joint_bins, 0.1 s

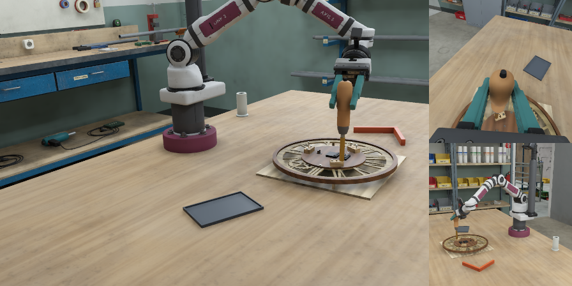R joints -25 52 73 -87 96 -84, 508 8 189, 21 -82 -53, -97 -25 1, 34. Camera 939 -892 428, -65 69 -31, 74 67 -6

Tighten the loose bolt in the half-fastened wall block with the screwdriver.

128 128 128 128 128 128 1
